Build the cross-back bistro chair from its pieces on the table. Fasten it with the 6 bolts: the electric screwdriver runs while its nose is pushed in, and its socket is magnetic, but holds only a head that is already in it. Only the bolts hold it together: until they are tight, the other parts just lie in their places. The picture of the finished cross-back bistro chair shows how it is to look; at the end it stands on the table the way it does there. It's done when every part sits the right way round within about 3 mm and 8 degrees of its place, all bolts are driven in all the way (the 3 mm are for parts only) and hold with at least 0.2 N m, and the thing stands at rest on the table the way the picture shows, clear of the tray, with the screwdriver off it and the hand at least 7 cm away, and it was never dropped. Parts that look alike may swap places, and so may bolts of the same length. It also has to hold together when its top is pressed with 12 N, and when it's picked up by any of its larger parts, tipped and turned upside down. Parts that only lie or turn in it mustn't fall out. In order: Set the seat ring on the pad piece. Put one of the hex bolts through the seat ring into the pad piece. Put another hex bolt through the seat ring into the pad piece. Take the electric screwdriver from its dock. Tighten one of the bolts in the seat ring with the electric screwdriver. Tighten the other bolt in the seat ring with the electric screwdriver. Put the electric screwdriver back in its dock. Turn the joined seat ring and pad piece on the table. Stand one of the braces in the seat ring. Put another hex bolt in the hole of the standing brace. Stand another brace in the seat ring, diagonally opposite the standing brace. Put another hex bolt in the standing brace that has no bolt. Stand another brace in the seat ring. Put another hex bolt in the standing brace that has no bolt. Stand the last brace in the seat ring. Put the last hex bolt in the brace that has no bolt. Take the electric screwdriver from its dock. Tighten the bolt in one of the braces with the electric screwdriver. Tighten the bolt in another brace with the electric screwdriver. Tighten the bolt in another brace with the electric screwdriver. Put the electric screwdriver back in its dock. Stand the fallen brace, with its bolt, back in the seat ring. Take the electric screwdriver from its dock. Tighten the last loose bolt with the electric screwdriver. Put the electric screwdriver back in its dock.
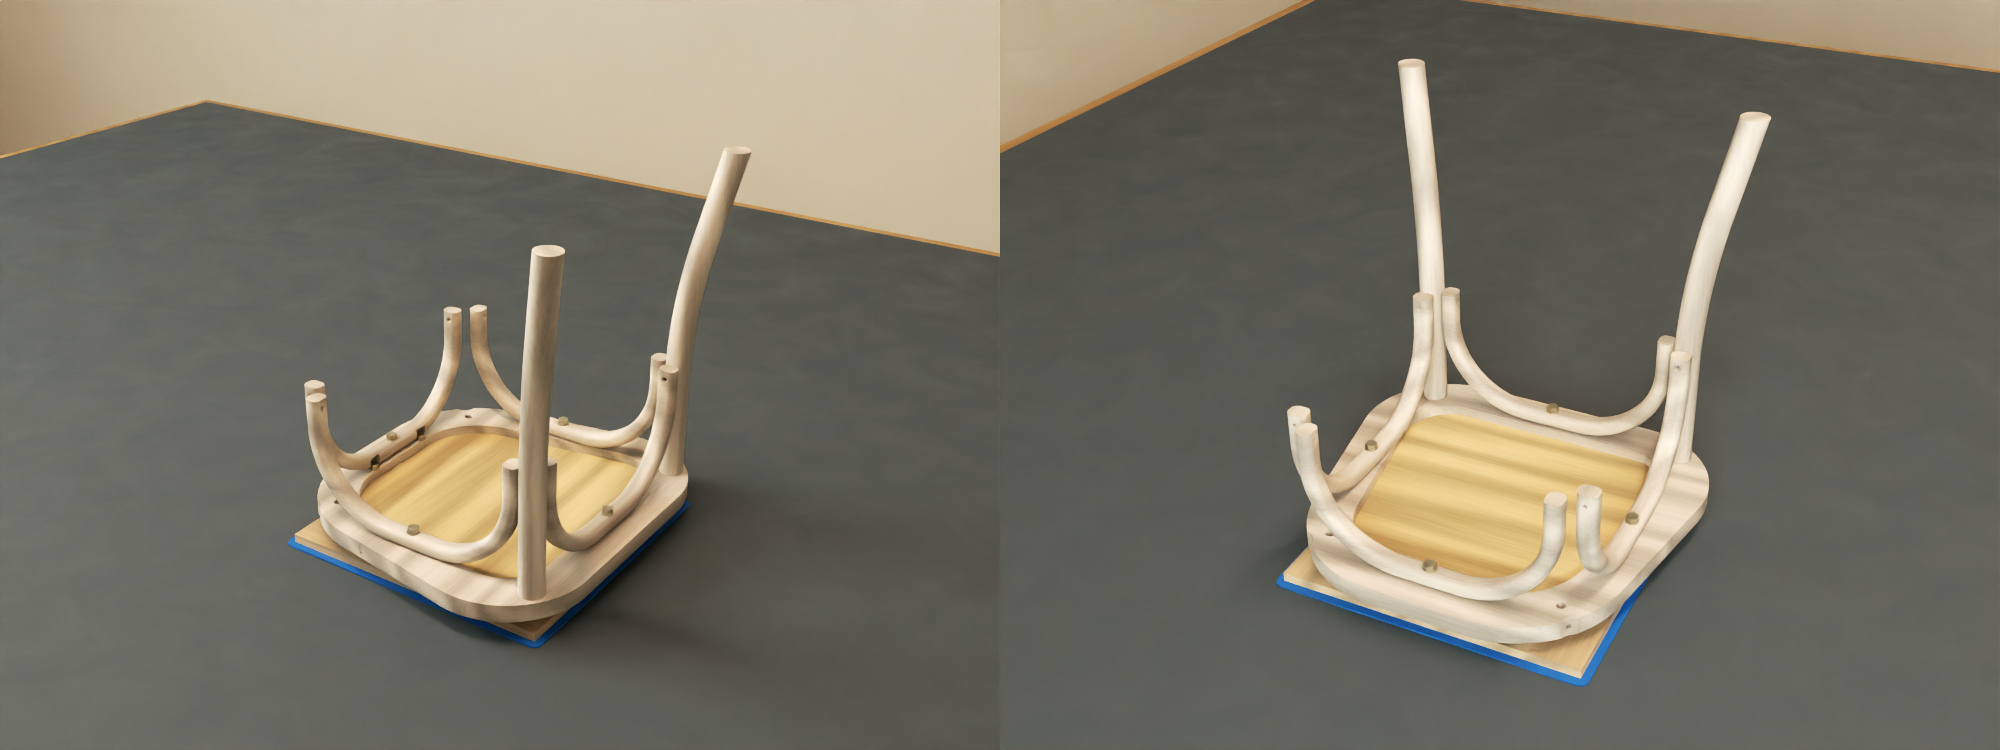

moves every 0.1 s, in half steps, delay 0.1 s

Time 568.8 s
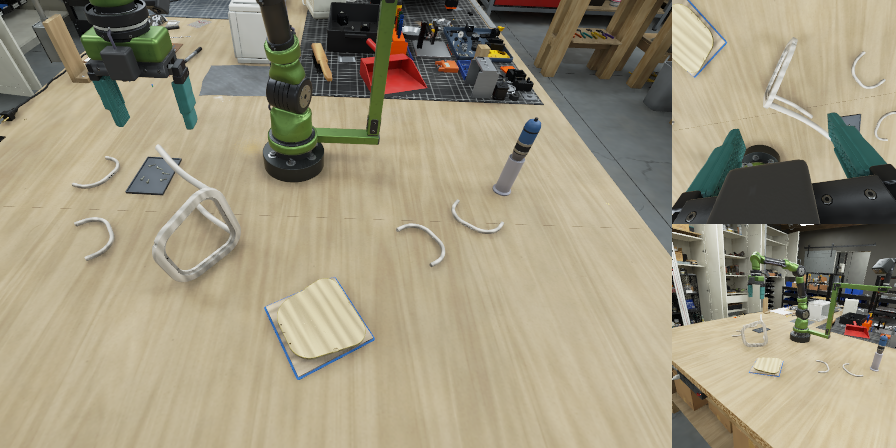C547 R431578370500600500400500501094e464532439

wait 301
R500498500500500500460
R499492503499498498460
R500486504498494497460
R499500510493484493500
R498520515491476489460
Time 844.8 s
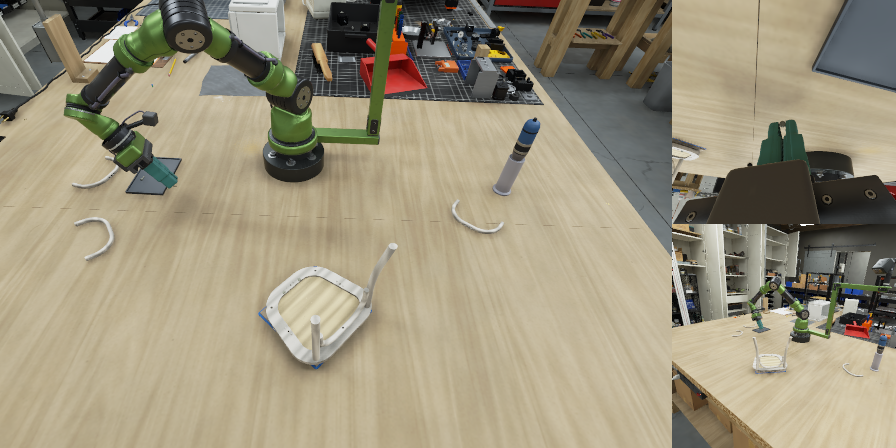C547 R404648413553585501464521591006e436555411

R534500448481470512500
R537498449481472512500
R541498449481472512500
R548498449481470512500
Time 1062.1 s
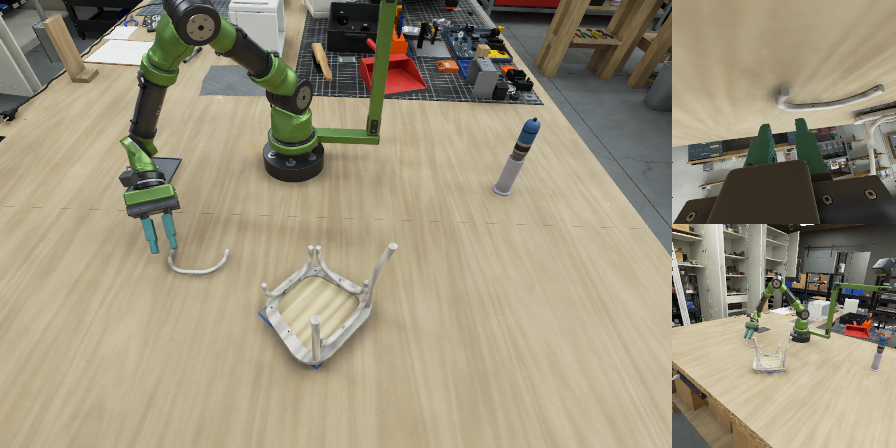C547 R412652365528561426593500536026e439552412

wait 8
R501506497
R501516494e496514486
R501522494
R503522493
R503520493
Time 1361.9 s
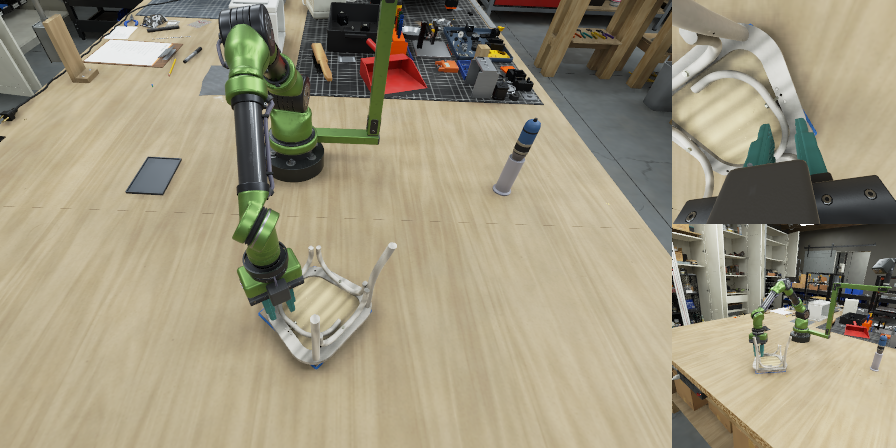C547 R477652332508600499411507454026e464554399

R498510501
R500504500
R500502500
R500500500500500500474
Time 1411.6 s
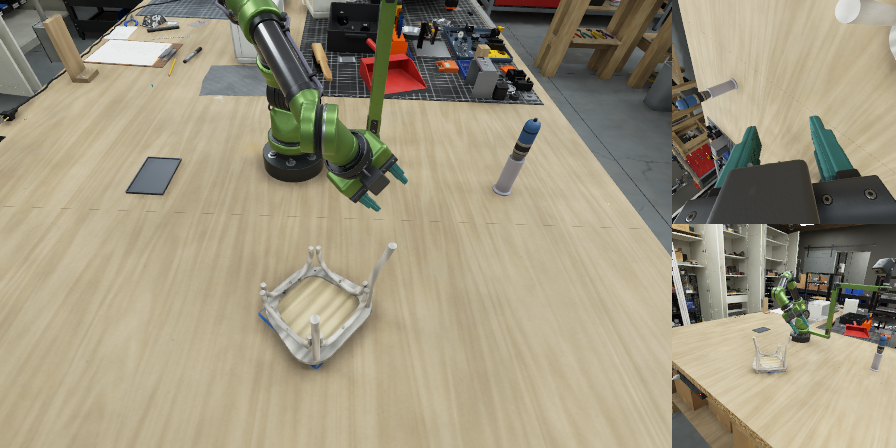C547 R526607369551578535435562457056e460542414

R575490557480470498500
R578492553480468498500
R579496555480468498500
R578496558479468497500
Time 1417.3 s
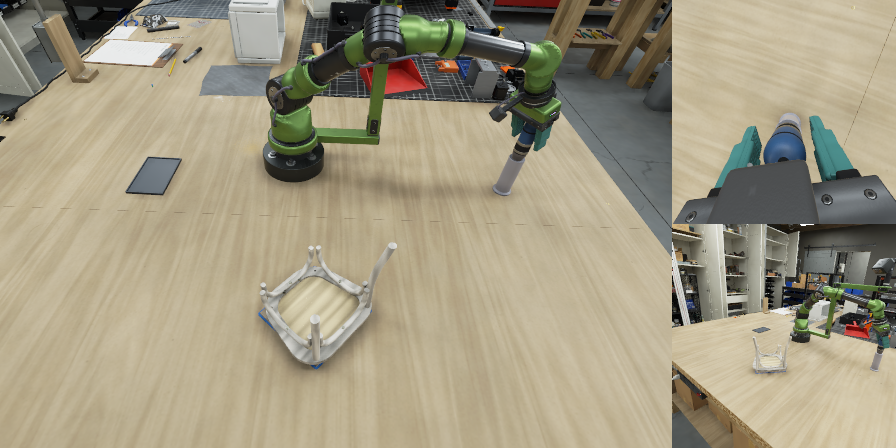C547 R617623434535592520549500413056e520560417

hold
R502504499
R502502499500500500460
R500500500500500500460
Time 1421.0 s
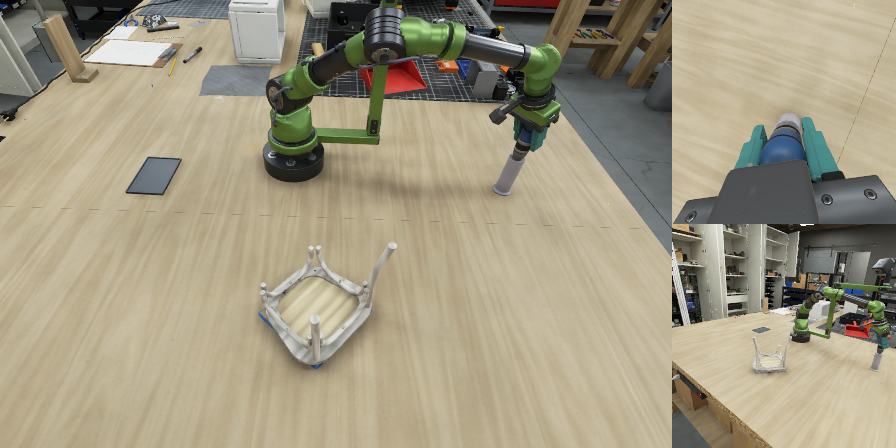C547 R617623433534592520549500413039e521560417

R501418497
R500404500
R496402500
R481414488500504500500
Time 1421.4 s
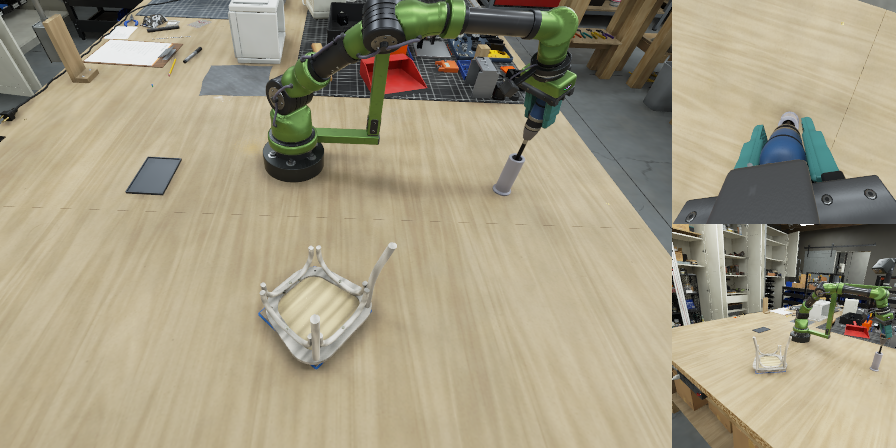C547 R617605433534592520549500413039e520557421

R466434472500508500500
R447466453500514500500
R432494439500518500500
R423506433500520500500
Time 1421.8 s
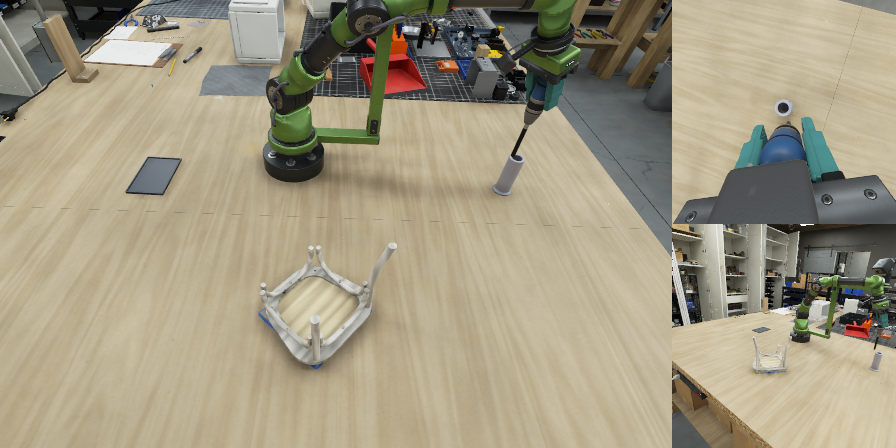C547 R608594426536592517542500409039e512550422

R418508433500522500500e418466490
R418508433499522503500
R421506429499524503500
R421506429501524502500
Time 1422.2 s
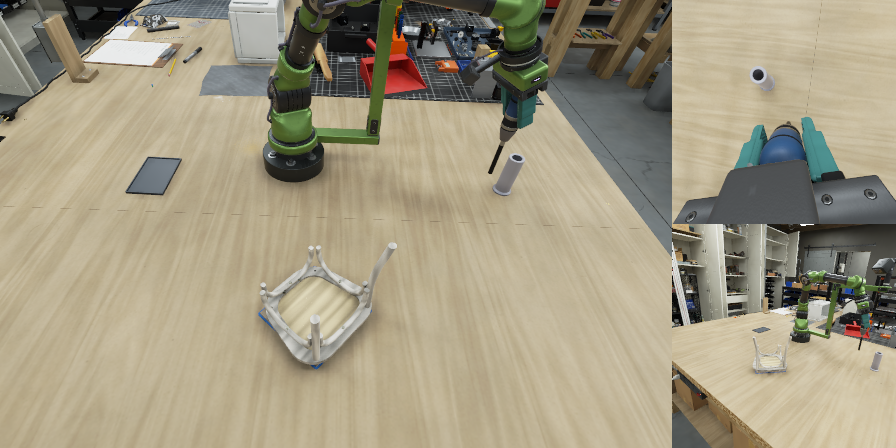C547 R591596411538592510527500404039e494542420

R418508433500524500500
R418508433498524501500
R420508432499524503500
R418508433501522502500
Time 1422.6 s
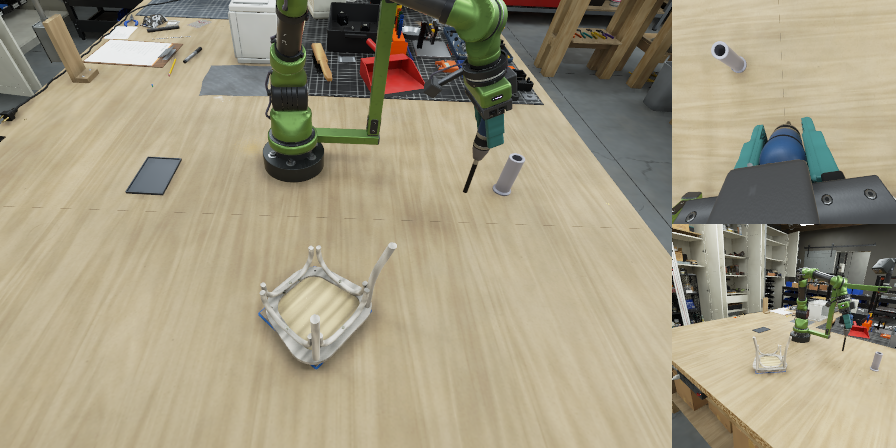C547 R573598396539592503508499400039e481536425

R417508431500524500500
R419508430500524500500
R420508432499522503500
R418508433499522503500
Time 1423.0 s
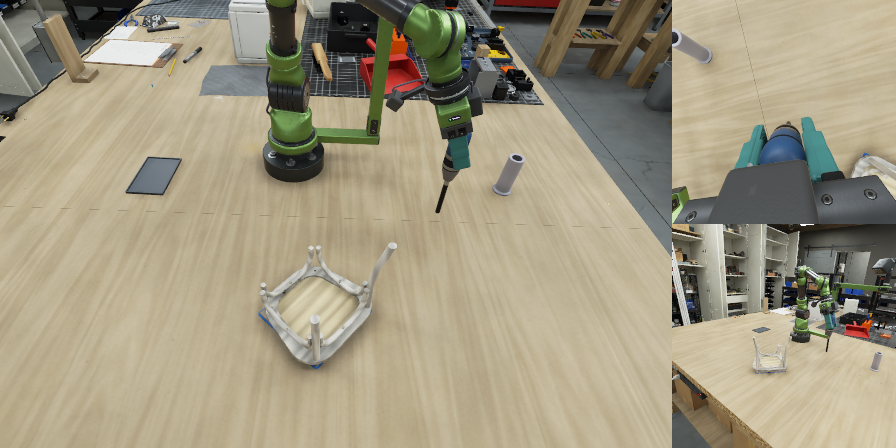C547 R555600381539592496491500400039e474534431

R417506431500524500500
R419506430500524500500
R418508428501522502500
R419510430501522502500
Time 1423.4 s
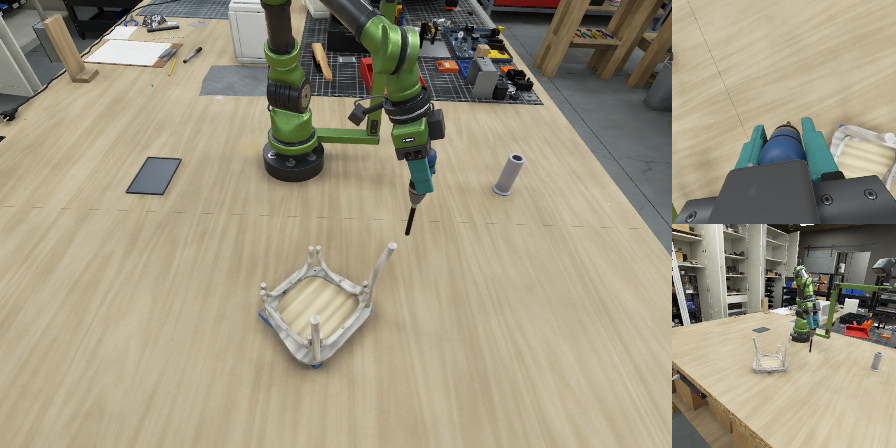C547 R538602366537592490474500403039e470533432

R420510432498524501500
R420508432498526501500
R417506431500524500500
R418506433500524500500
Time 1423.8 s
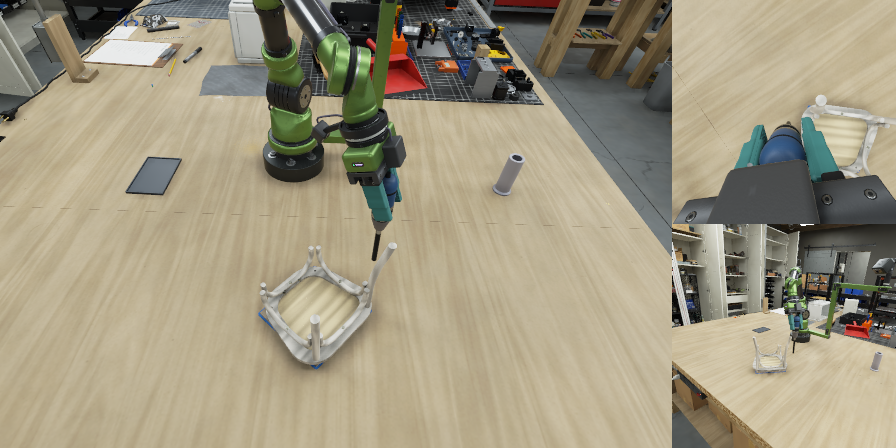C547 R520604351534592483457500410039e466535429

R418506433500524500500
R418506433498524501500
R417506431498524501500
R421506434501522502500
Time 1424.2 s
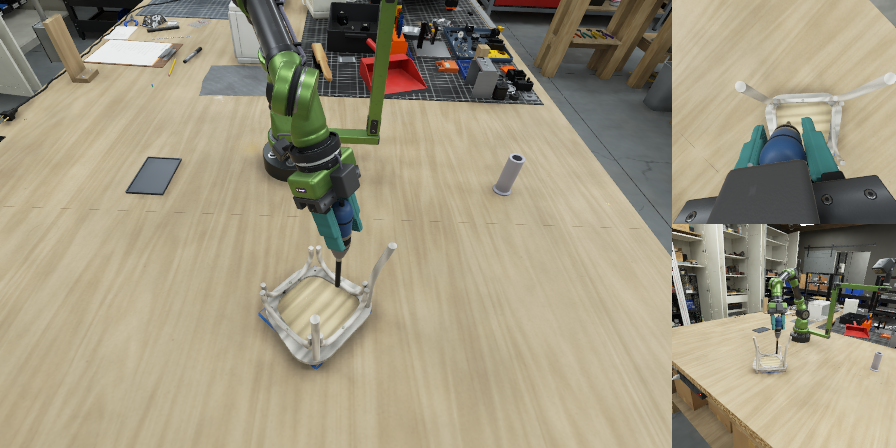C547 R502606336531592477441499419039e461538423

R427506439501520502500
R435508448500516500500
R446512458500512500500
R465514474498508501500
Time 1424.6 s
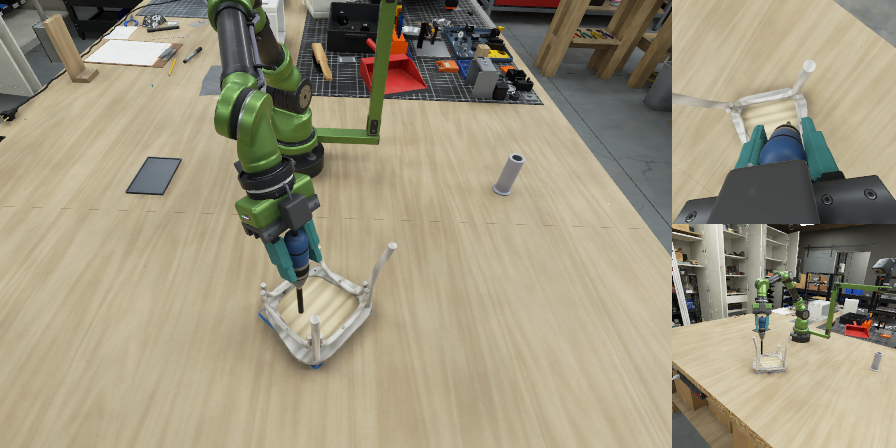C547 R487608323527593474431500428039e457543415

R485516488
R494514494
R496506498
R500500500
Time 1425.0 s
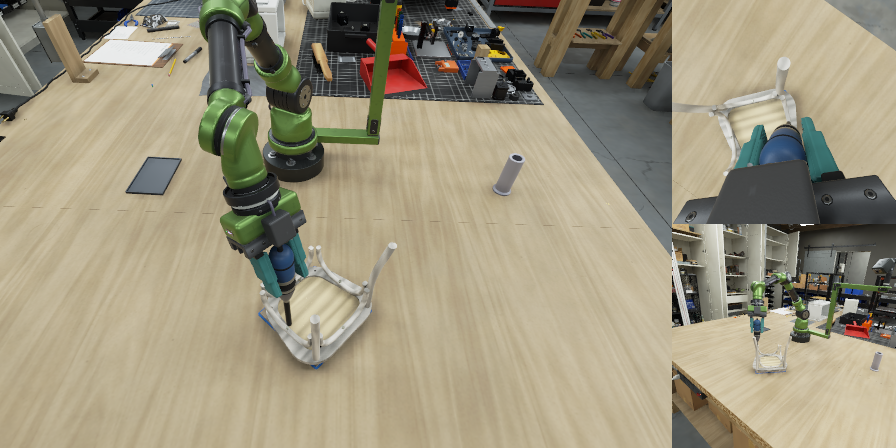C547 R483611321526593473429499430039e455545412

hold
R500498500
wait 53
R498500501
R497506502
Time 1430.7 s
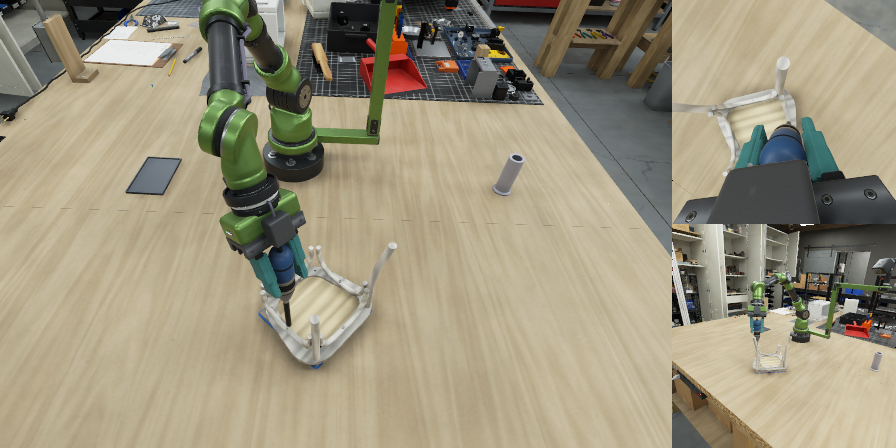C547 R483612321526593473429499429039e455545412

R495512503
R495514503e488504500
R495512503
R497508502
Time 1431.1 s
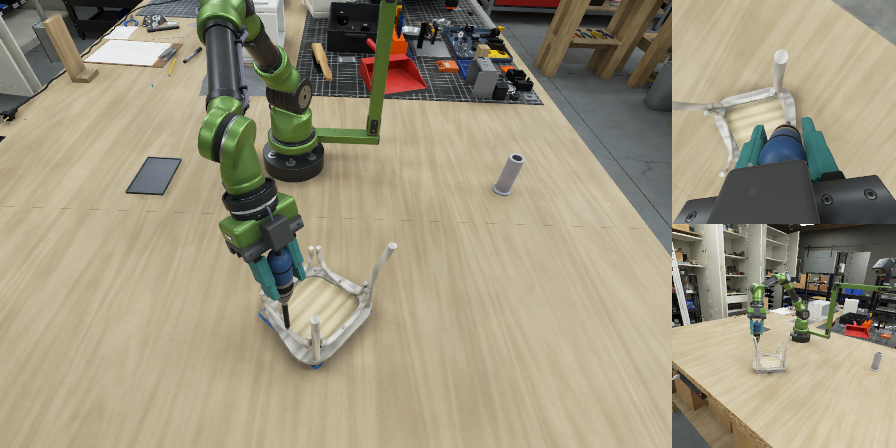C547 R482614321526593473429499429039e454546412

R498506501
R500504500
R500504500
R501502502
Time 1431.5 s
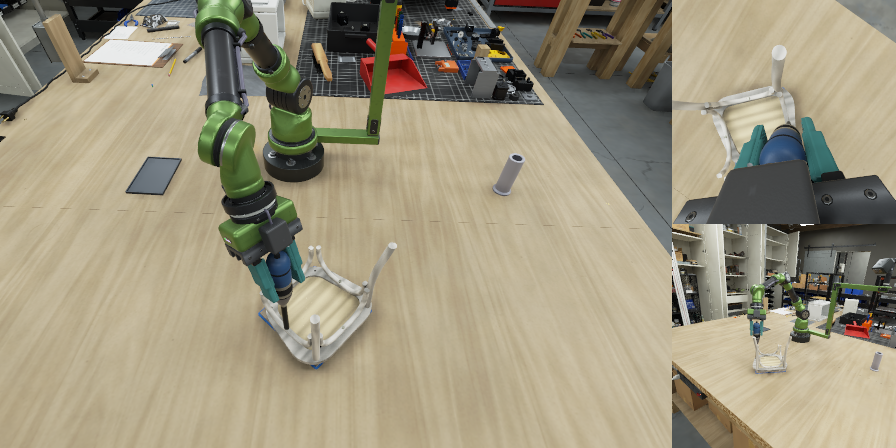C547 R482616321526593473429499429039e453546412

R499502503
R500502500
R500504500
hold
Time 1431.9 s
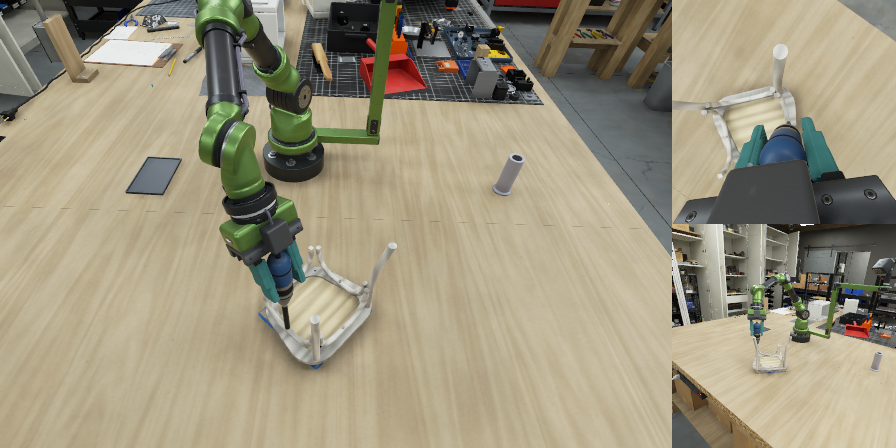C547 R482616321526593473429500429039e453546412

R498506501
R497506499
R497506499
R497506499
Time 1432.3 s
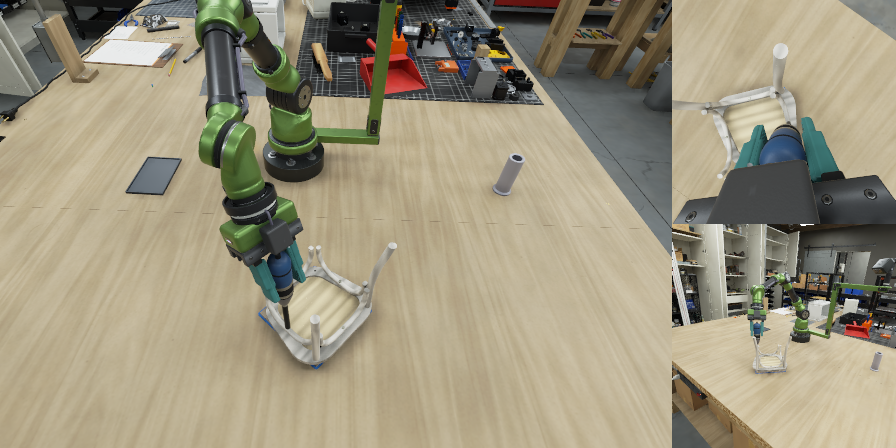C547 R482616321526593473429500429039e453546412

R497508499
hold
R497508499
R499508498
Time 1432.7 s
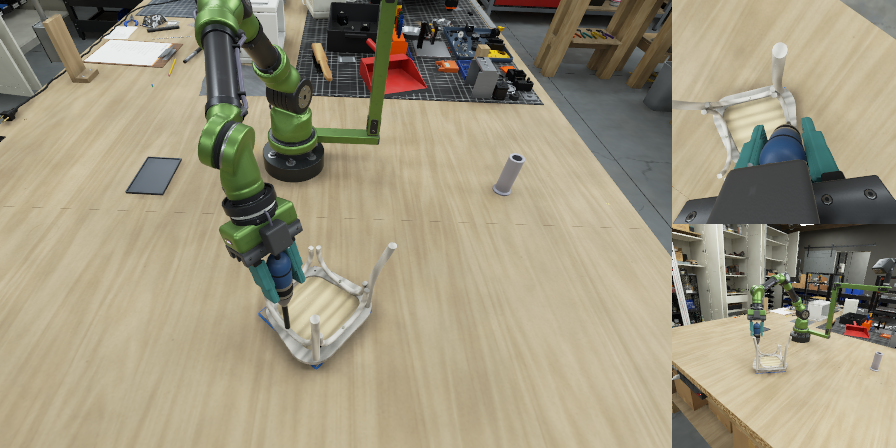C547 R482617321527593473429500429039e453546411

hold
R497508499
hold
hold
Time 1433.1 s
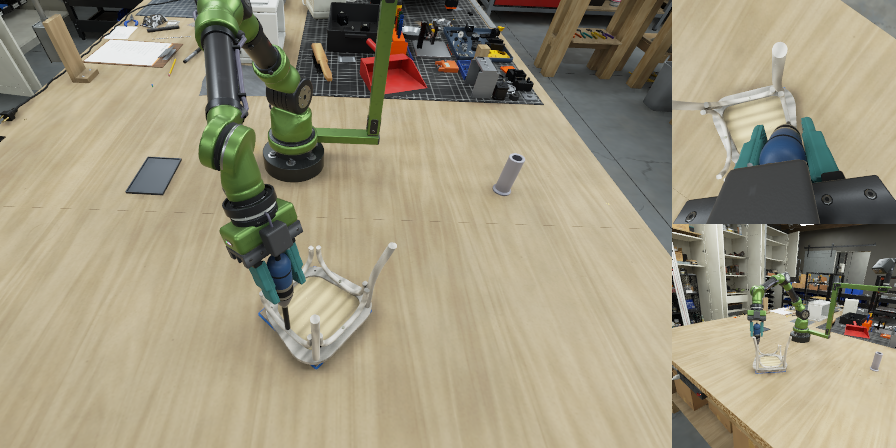C547 R482617321527593473429500429039e453546411

hold
R498508501
hold
hold
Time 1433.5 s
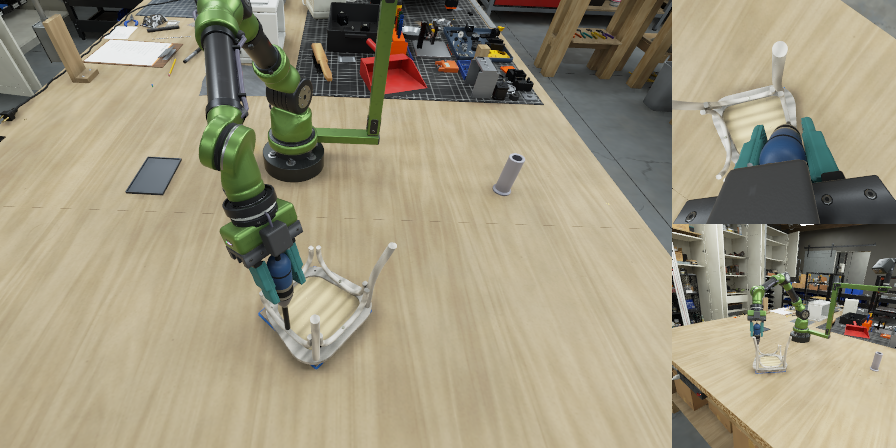C547 R482617322526593473429500429039e453546411

R499506498
hold
hold
hold
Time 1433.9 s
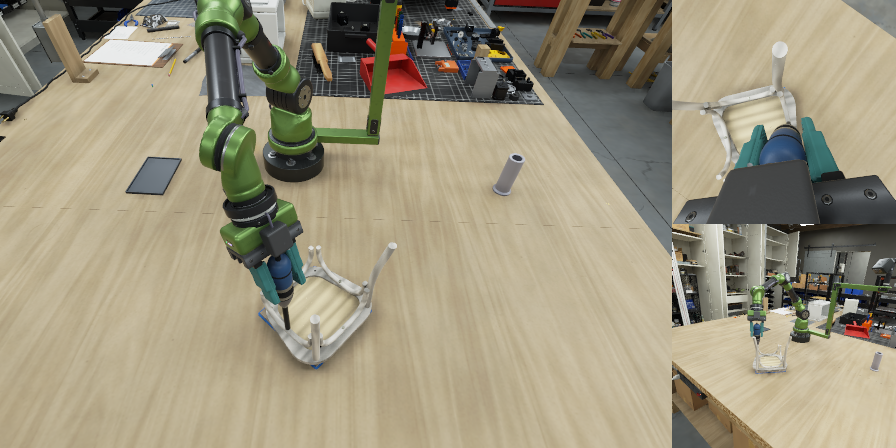C547 R482617321526593473429500429039e453546411

hold
hold
hold
hold
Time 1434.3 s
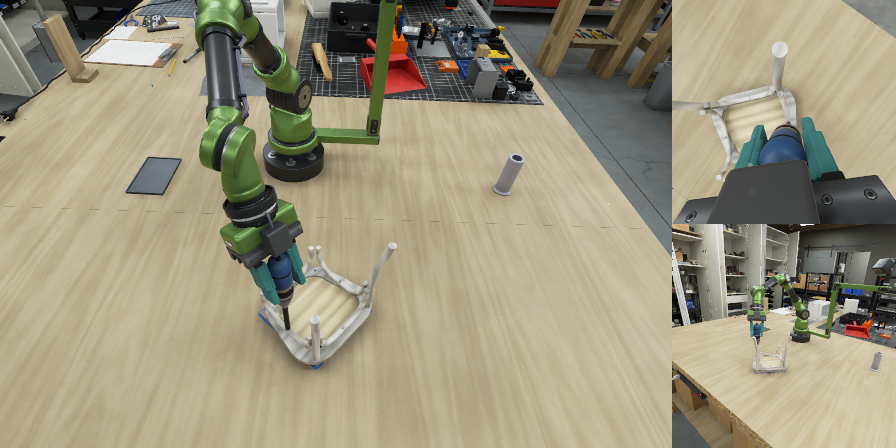C547 R482617321526593473429500429039e453546411

hold
hold
hold
hold
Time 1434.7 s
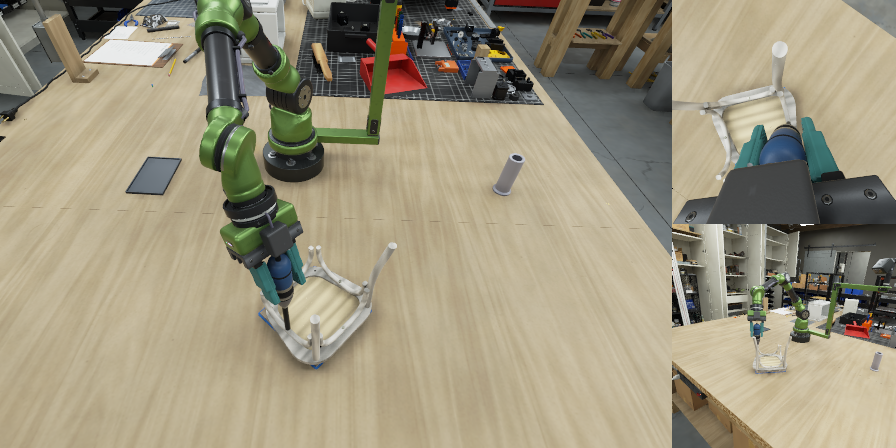C547 R482617321526593473429500429039e453546411

hold
hold
hold
hold
hold
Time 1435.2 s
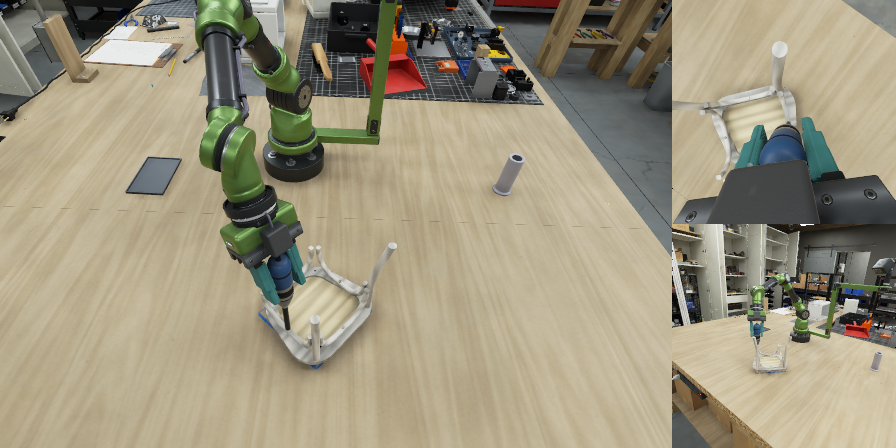C547 R482617321526593473429500429039e453546411

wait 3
R498506501
R498508501
hold
R499508498
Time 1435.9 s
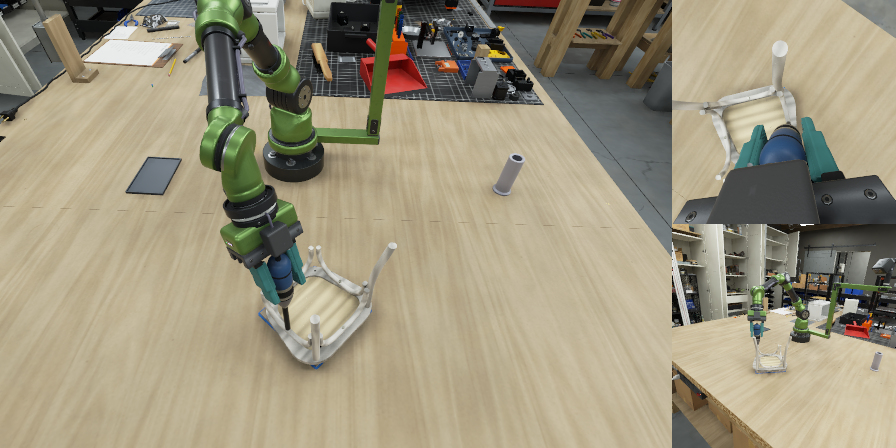C547 R482618322526593473429500429039e453546411

hold
R497508499
R498510501
hold
